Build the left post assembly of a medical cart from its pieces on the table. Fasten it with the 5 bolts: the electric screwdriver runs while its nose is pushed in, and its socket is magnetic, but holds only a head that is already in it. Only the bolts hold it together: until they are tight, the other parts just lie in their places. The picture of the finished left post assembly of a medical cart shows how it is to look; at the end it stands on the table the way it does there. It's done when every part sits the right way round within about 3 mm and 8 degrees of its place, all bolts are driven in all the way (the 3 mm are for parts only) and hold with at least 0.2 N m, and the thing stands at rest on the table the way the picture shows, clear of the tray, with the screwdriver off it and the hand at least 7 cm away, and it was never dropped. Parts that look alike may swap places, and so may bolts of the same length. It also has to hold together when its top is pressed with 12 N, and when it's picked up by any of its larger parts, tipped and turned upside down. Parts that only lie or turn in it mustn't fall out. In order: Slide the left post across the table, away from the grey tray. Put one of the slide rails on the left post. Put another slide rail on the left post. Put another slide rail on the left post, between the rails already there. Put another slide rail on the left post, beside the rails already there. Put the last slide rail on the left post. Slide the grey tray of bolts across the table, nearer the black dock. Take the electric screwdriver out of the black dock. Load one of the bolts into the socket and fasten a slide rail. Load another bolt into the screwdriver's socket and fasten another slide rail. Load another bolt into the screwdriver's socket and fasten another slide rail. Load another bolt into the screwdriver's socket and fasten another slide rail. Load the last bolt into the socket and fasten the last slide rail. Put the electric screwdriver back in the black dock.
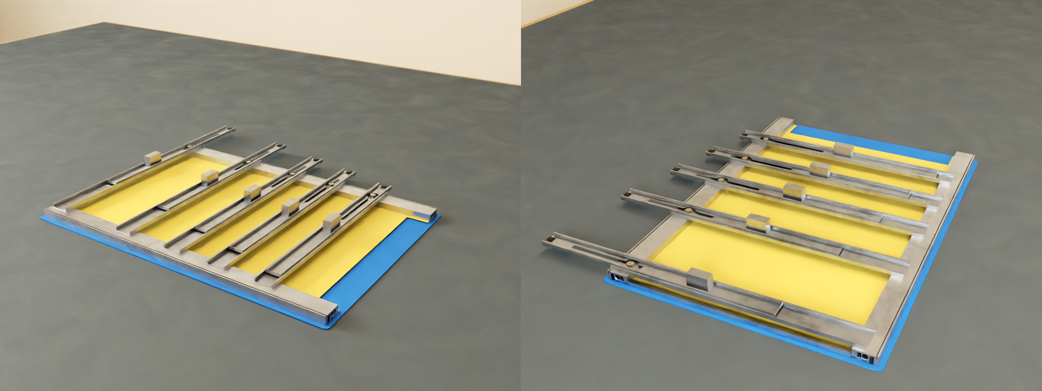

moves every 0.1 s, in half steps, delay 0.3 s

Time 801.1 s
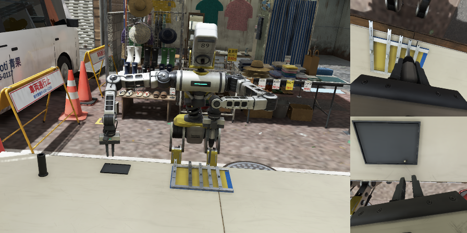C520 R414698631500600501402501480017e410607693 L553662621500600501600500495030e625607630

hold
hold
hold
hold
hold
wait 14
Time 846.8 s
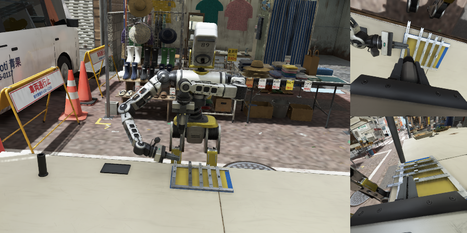C520 R511686610597524498498501400002e431644671 L512640610500600501600500495030e582593625

L500522500
L500520500
L500516500
L500512500
R500498500 L500506498
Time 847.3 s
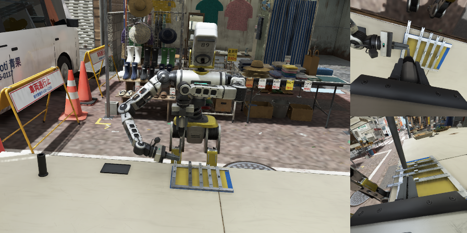C520 R511686610597524498498501400002e431644671 L511645610500600501600500495030e582596625

L500502498
hold
hold
hold
hold
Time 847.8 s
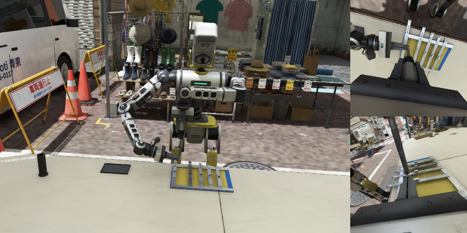C520 R511686610597524498498501400002e431644671 L511647609500600501600500496030e582597625

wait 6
L500500500
L498502502
L498504502
L500502502
L500502502
L500504500
L500504500
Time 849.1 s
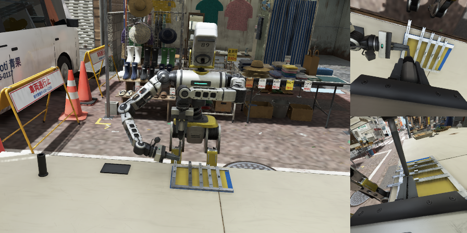C520 R511686610597524498498501400002e431644671 L511648610500600501600500495030e581598625

L500506502
R500498500 L500498500
L500496500
hold
hold
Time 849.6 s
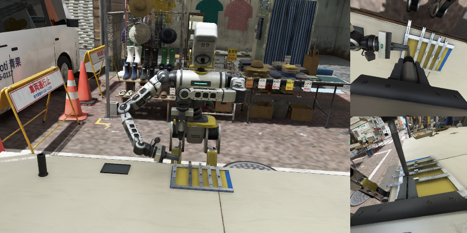C520 R511687610597524498498501400002e431644671 L511649610500600501600500495030e581598625

hold
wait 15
L500500500500488500500
L502502500500472500500
L502502500500464500500
L500500500500462500500
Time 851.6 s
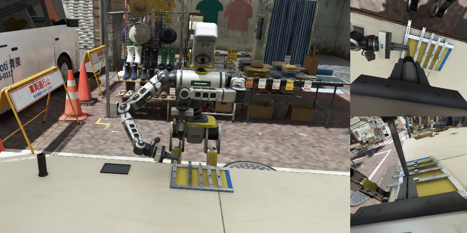C520 R511686610597524498498501400002e431644671 L511648610500600501600500497030e581598625

L498500500500460500500
L498500500500460500500
L498500500500462500500
L498500498500462500500
L500502498500462500500
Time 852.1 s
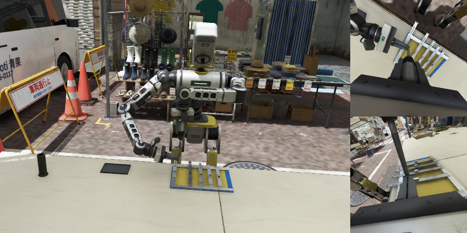C520 R511686610597524498498501400002e431644671 L511649610499600501595500531030e582598625

L502502498500462500500
L502500500498460500500
L502498500498460500500
L500498502500462500500
L500498502500462500500
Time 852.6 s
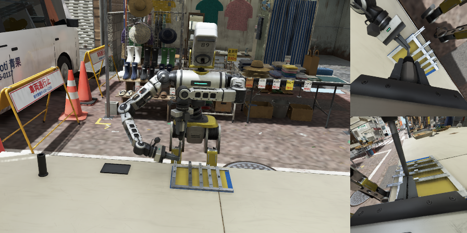C520 R511686610597524498498501400002e431644671 L511649610499600501575500566030e582598625

L498498502500462500500
L498500500500462500500
L500500500500462500500
L502500500500460500500
L502498500500460500500
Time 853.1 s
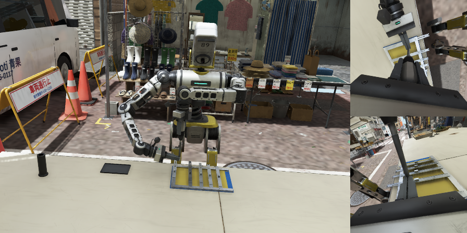C520 R511686610597524498498501400001e431644671 L511649610499600501549500587030e582598625

L502498500500462500500
L500498500500474498500
hold
L500498500500498500500
hold
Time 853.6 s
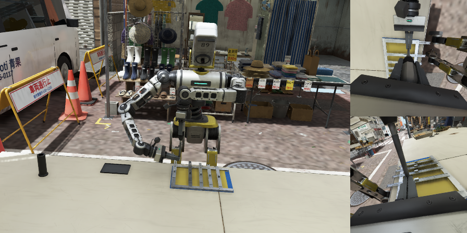C520 R511686610597524498498501400001e431644671 L511649610499600500516500599030e582598625

hold
hold
hold
hold
hold
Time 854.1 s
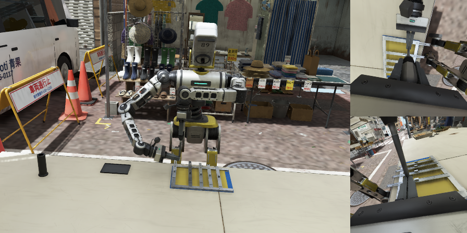C520 R511686610597524498498501400002e431644671 L511649610499600501513500599030e582598625

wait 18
R500502500500500500514
R500502500500500500507
hold
hold
hold
L502496500
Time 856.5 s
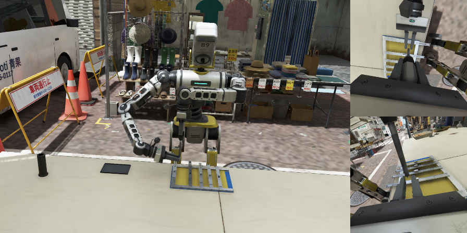C520 R511686610597524498498501400007e431644671 L511649610499600501513500599030e582598625

L502492500
L500488500
L500484500
L500480500
L500480500
L500484500
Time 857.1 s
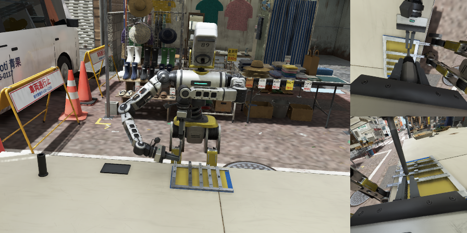C520 R511686610597524498498501400007e431644671 L511646610499600500513500599030e582596625

L500486500
L500490500
L500494500
hold
hold
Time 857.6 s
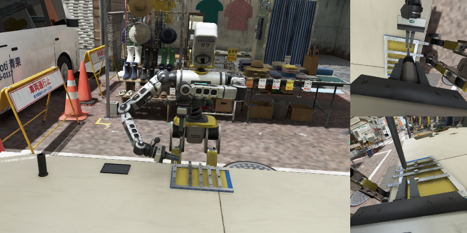C520 R511686610597524498498501400007e431644671 L511643610499600501513500599030e582594625

hold
hold
hold
hold
hold
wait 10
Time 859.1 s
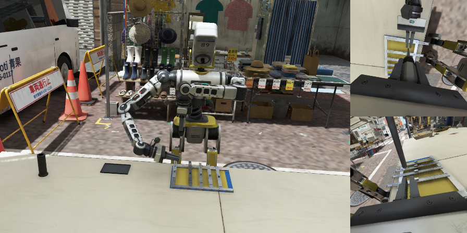C520 R511686610597524498498501400007e431644671 L511643609499600501513500599030e582594625

hold
hold
hold
hold
hold
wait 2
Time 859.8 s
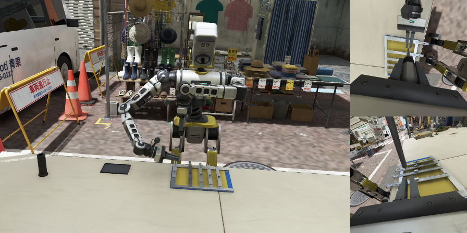C520 R511686610597524498498501400007e431644671 L511643609499600501513500599030e582594625

hold
hold
hold
hold
hold
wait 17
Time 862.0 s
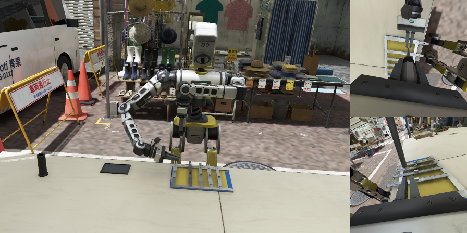C520 R511686610597524498498501400007e431644671 L511643609499600501513500599030e582594625

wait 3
R498498500 L502498500500502500500
R490496500 L512498502500508500500
R480492499500500500513 L524498505500516500500
R466488499 L542500507500530500500
R450482500500500500520 L558500510500542500500
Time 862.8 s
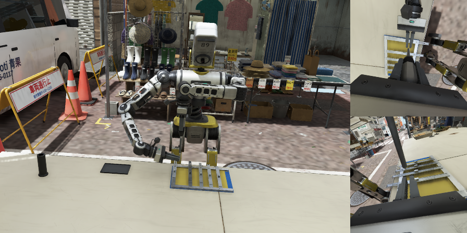C520 R511686610597524498498501400007e431643671 L512643610499600501515500599030e583594625

R436476502 L572502512500552498500
R426472503500500500515 L582504515500560498500
R422468503 L588504515500566500500
R422464503500500500510 L590506515502566500500
R422460503 L588514515502566498500
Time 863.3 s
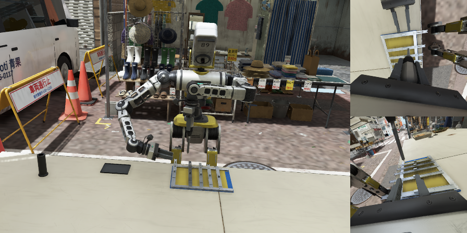C520 R495681610597524498498501400050e425638674 L529644613499600500555500584030e600596624

R426460503 L582524515500566498500
R436468504 L579534517500566498500
R450476502 L577542517502564498500
R464482499 L566546514502558500500
R478488499 L552546512500548500500
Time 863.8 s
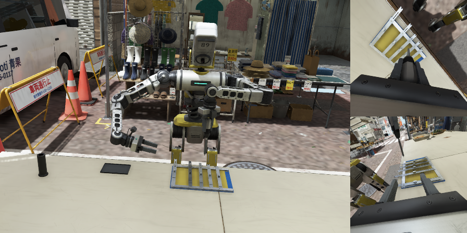C520 R477671611597524498498501400060e419630678 L550648616499600500591501541030e623600629

R490494500 L538538507500534500500
L526528503500522498500
L512518502
L504512500500502500500
hold
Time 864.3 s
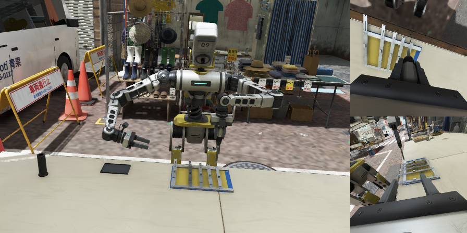C520 R470668610597524498498500400060e418628679 L564660620500600501600500498030e635606636

L500500500
hold
hold
hold
hold
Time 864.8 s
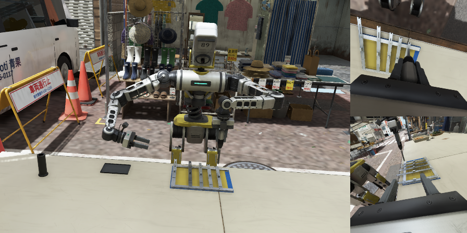C520 R470668610597524498498501400060e418628679 L565662620500600501600500496030e636607636

hold
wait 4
L498502500
L498504498
L500508500
L500512500
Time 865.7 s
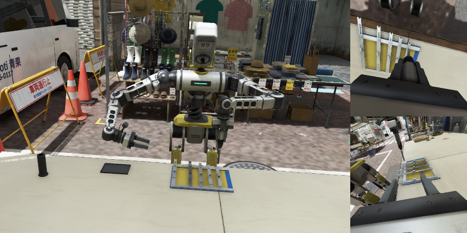C520 R470668610597524498498501400060e418628679 L565663620500600501600500496030e635607636

L500516502
L498514502
L500512502
L500508500
L500506500
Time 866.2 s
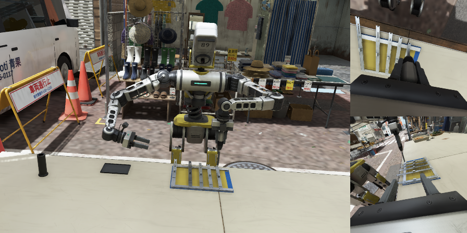C520 R470668610597524498498501400060e418628679 L565666620500600501600500496030e635608636

L500502498
hold
L500498500
hold
hold
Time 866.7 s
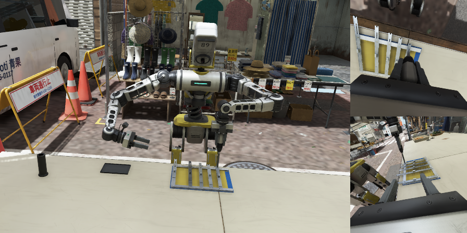C520 R470668610597524498498501400060e418628679 L565668620500600501600500496030e635609636

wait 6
L500500500
L500502500
L500504500
hold
L500502500
L500504500
L500506500
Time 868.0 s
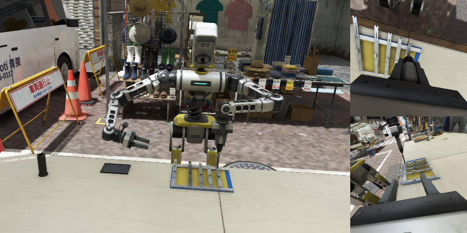C520 R470668610597524498498501400060e418628679 L565669620500600501600500496030e635610637

L500506500
L500498500
hold
hold
hold
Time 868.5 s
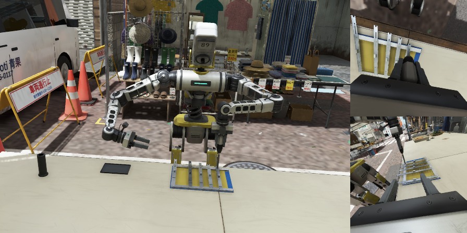C520 R470668610597524498498501400060e418628679 L565670620500600501600500496030e635610637

hold
hold
hold
hold
hold
hold
hold
hold
L500500500
hold
L500500500
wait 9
L500502500
L500504500
L500508500
L500510500
hold
hold
L500508500
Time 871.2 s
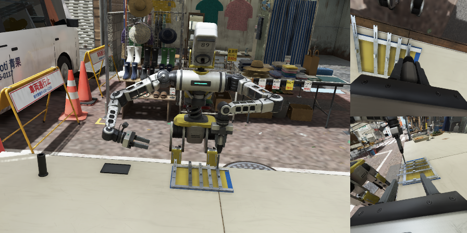C520 R470668611597524498498500400060e418628679 L565670619500600501600500496030e635610637

L500510500
hold
hold
L500508502
hold
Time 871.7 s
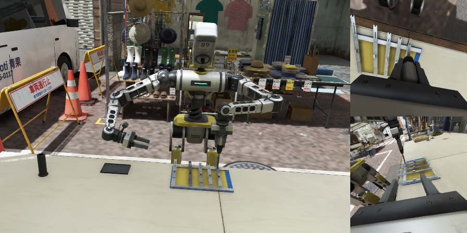C520 R470668611597524498498500400060e418628679 L565671619500600501600500496030e635611636

L500510500
hold
hold
hold
hold
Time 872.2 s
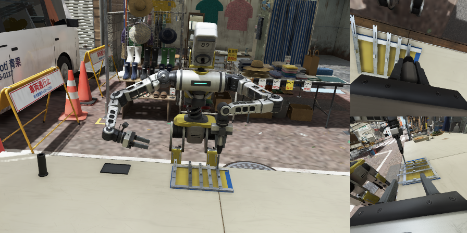C520 R470668611597524498498500400060e418628679 L565671619500600501600500496030e635611636

L500510502
hold
hold
hold
L500510500
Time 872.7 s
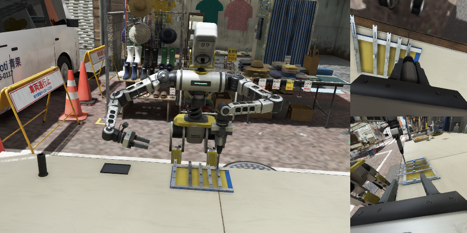C520 R470668611597524498498500400060e418628679 L565671619500600501600500496030e635611636

hold
L500510500
hold
L500512500
hold
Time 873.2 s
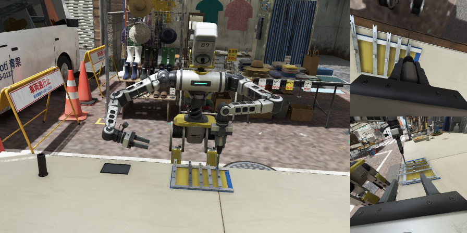C520 R470668611597524498498500400060e418628679 L565671619500600501600500496030e635611636

hold
L502510500500502502500
hold
L500512500
hold
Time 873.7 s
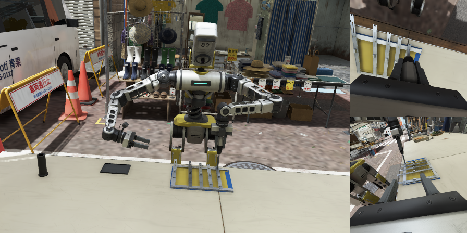C520 R470668611597524498498500400060e418628679 L565672619500600501600500495030e635611637

hold
hold
hold
hold
hold
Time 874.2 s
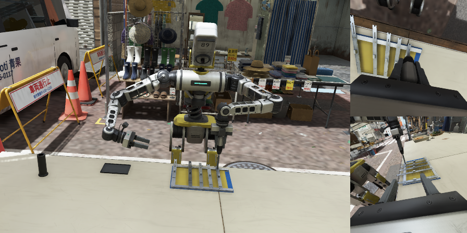C520 R470668611597524498498500400060e418628679 L565672619500600501600500495030e635611637

Le502544512
hold
hold
hold
hold
hold
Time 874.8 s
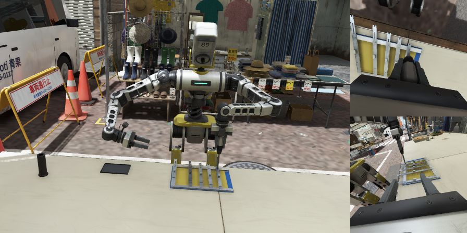C520 R470668611597524498498500400060e418628679 L565672619500600501600500495030e635616638

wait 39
L500510500
L500508500
L500504500
L500496500
L500486502
L502470502
L506452500500496500500
L520448497500486500500
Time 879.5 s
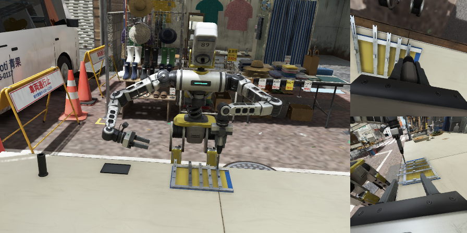C520 R470668610597524498498501400060e418628679 L565670619500600501600500495030e635615638

L536452491500474500500
L557458484500458500500
L571464478500446500500
L583472475500438498500
L591478473500432498500
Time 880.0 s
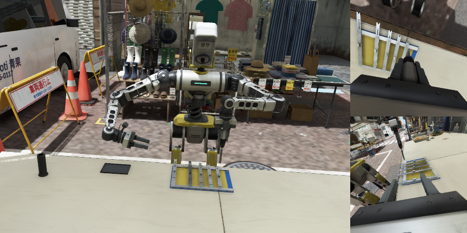C520 R470668610597524498498501400060e418628679 L573658618499600501599500515030e641609641

L595480475500430500500
L599480477500430500500
L599480477500430498500
L597480475500430498500
L591480473500430498500
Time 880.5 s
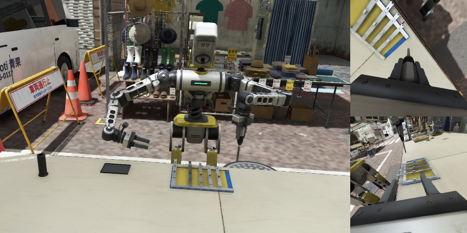C520 R470668610597524498498501400060e418628679 L598652611499600501571500571030e655606655

L589478475500430498500
L589474475500430498500
L591472475498430500500
L591478475498430500500
L591482475500430498500
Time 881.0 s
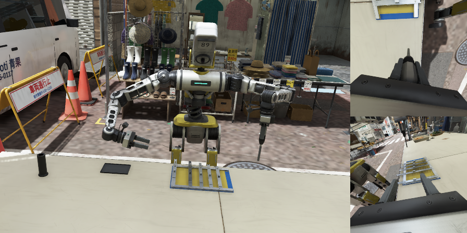C520 R470668610597524498498501400060e418628679 L621647605500600501518499598030e661603664

L591482473500432498500
L591478473500432498500
L593478475500430498500e496486494
L589480477498434498500
L579486481498442498500
